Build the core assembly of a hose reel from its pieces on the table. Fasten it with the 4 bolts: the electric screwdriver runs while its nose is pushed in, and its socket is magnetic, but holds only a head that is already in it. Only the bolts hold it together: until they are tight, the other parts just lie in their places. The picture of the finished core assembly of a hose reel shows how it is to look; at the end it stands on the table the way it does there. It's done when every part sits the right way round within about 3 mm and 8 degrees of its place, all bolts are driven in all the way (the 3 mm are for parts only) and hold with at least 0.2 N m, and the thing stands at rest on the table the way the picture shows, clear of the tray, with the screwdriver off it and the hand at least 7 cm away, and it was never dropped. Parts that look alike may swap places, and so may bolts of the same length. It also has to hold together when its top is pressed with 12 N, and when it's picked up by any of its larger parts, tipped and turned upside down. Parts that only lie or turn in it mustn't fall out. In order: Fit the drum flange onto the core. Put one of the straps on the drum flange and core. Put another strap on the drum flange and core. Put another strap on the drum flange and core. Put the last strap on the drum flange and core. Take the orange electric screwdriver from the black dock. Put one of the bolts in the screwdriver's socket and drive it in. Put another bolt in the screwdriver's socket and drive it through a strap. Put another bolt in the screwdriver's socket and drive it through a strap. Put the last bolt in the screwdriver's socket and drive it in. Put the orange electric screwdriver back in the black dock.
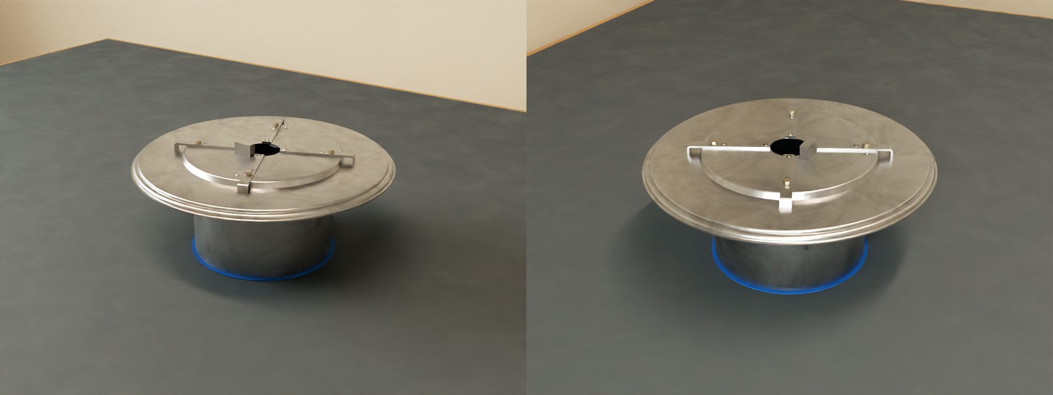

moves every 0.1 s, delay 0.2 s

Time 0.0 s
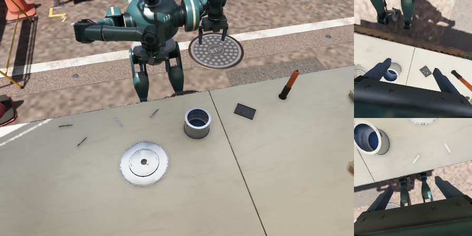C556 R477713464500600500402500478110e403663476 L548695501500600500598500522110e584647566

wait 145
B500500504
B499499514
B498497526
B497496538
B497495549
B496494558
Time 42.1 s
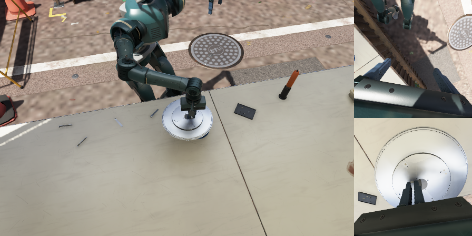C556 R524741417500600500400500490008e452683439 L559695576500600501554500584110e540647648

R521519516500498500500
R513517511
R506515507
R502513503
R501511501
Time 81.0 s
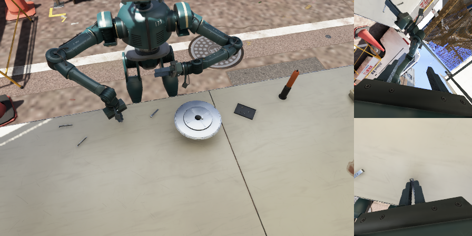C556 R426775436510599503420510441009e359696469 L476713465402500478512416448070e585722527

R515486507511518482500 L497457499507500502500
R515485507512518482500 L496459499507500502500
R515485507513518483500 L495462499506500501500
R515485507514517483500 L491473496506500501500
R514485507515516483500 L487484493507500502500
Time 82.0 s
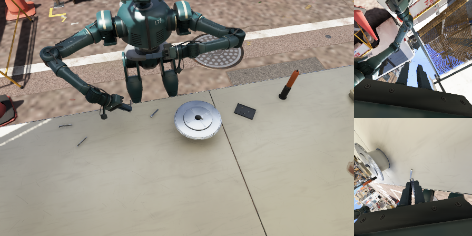C556 R442760443570569516429569514009e347702480 L468687461402500478516431429021e582701515

R513483507520509485500 L498540498506500501500
R513483507521508485500 L499542498506500501500
R513483507522507485500 L498543498507500502500
R513483506522506485500 L497542499507500501500
R512483506522505485500 L497539500506500501500
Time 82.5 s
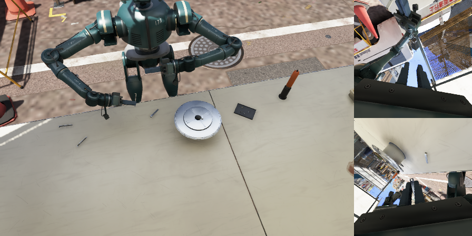C556 R449751447589540521456573552009e346708483 L465708459402500479517440422021e580715514

R511484506520504486500e502510498 L494533500505500501500
R510486505518502488500 L490525498504500501500
R508489503514501492500 L489514497
R505492502509501494500 L489507498
R502496502505500496500 L491504499
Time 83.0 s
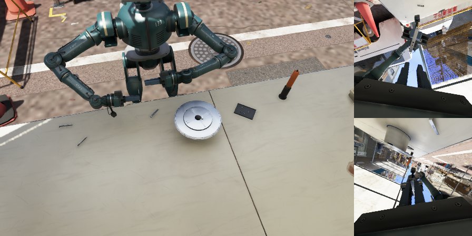C556 R455743450597508522478556580009e347714482 L462727459402500479519449416021e576728515

L493501499
R500500500500500500500
hold
hold
hold
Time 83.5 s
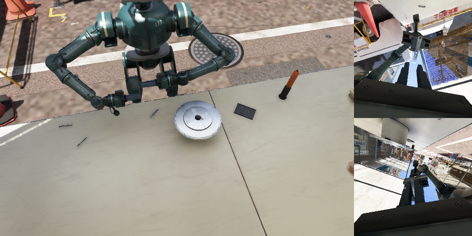C556 R456741450598500522481550585009e347716482 L458729458402500479518450416021e574729512

hold
hold
hold
L500500499501500500500
hold
L499500500
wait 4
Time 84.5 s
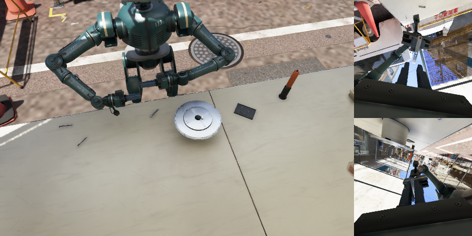C556 R456741450598500522481550585009e347715482 L458729458402500479518450415021e574729512

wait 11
L500500500500500500497
L499500500
L498500499500500500497
L497500498
L496501498
L495501498
L494501498
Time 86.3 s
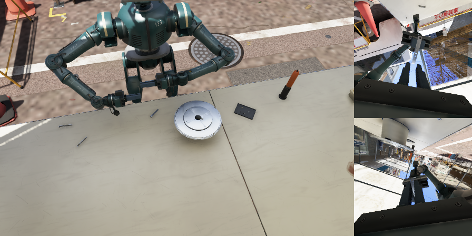C556 R456741450598500522481550585009e347716482 L457729457402500479518450415016e573729511

L495500498
L497500499
L498500499
hold
hold
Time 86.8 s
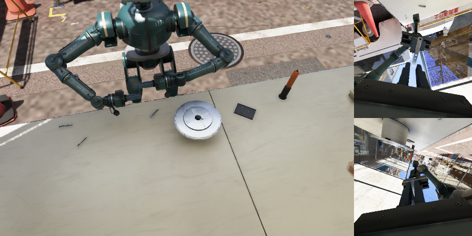C556 R456741450598500522481550585009e347715482 L454729457402500479518450415016e571729509

L500499500500499500497
hold
L500500500500500500497
L500501500500500500497
hold
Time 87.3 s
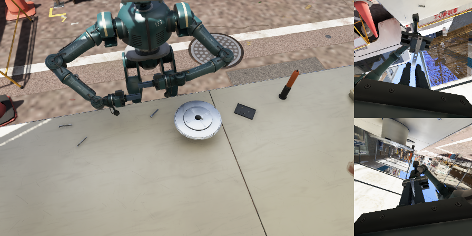C556 R456741450598500522481550584009e347715482 L454729457402500478519450415013e571729509

L500500500500500500497
hold
hold
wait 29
R500500500500500500514
hold
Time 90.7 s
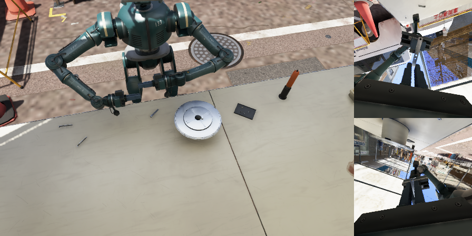C556 R457741450598500522481550585009e347716482 L454729457402500478519450415009e571729509

hold
hold
R499500500 L501500500
R496500499 L503500501
R492500498 L507500502500500499500
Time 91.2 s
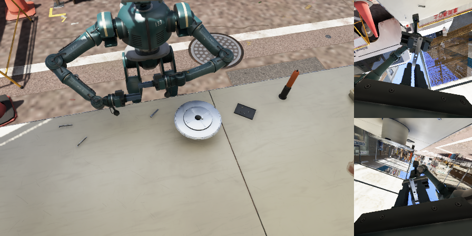C556 R456741450598500522481550585023e347716482 L454729456402500478519450415009e571729509

R487500497 L513501502499500497500
R483501496500500501518 L518503501498501494500
R478503493499500504500 L524507500498501488500
R473506489497500508500 L528509498497501482500
R468511485495499513500 L531511496495502477500
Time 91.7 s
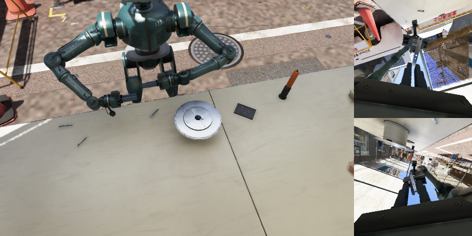C556 R450741449598501522481550585029e345715484 L461730457402506479515448416009e575726512

R465516481493499518500 L532513494495504474500
R461519477491499523500e496483502 L534514493495505471500
R459521476491499525500 L534515493495505471500
R458521476491499525500 L535515494495506471500
R458522475491498526500 L535515495497507472500
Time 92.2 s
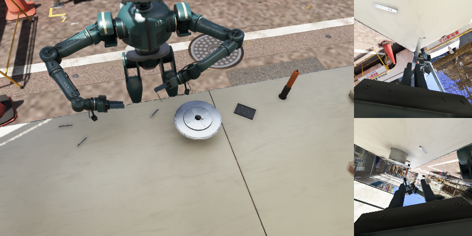C556 R432749439592533520464551578041e342708487 L477736455413546482485440421009e581701513

R458522474491498526500 L535513494498508472500
R459522473491498526500 L536513494498510472500
R458521474491497526500e508489489 L535512495499511472500
R457519474492497526500 L536512495500511472500
R456519475492497526500 L536511494500511472500
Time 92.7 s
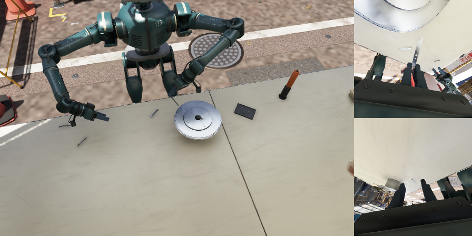C556 R409760426566574514440540569041e343703485 L496744452444582489446454430009e578684512

R455520475492496527500 L536512495501511474500
R454518474492496527500 L535511495503511476500
R457517476493496525500 L531512496503510479500
R463519479494497522500 L523514497502507483500
R472519483496497518500e512498489 L514515499501505489500
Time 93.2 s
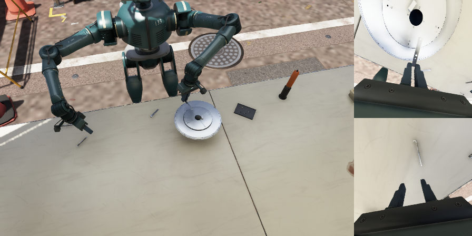C556 R385770413524597505422516561041e348700479 L515750449486599498419488443009e570674506

R481517489497498512500 L506515500501502495500
R488515493498499507500 L502514500
R495512497 L500511500500500500500
R499508499 L499505499
hold
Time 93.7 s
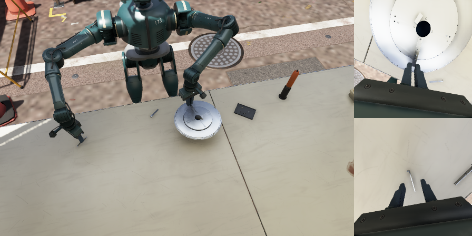C556 R373778406500600500419500558041e353700474 L521757448500600500415500448009e566674502

L500500500
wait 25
L500501500
L499502499
L499503499
L499503499
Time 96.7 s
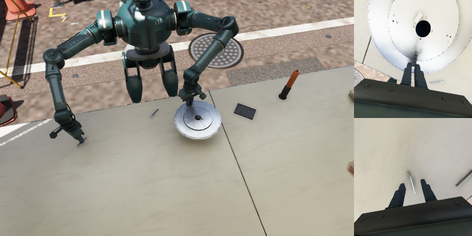C556 R373780406500600500419500558041e353701474 L521758448500600500415500448009e566675501

L500504500500499500500
L500505500
L500504500
L499503500
L499503500
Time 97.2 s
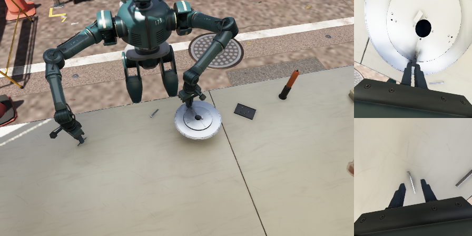C556 R373780406500600500419500558041e353701474 L520760448500600500415500447009e566676501

hold
hold
L500501500
hold
hold
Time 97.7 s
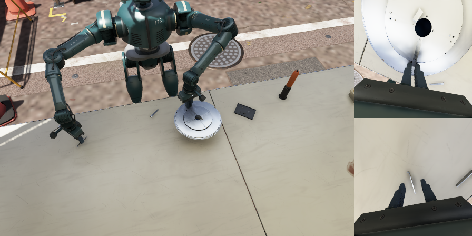C556 R373780406500600500419500558041e353701474 L520761448500600500415500447009e565676500

hold
hold
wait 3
L500500500500500500508
hold
hold
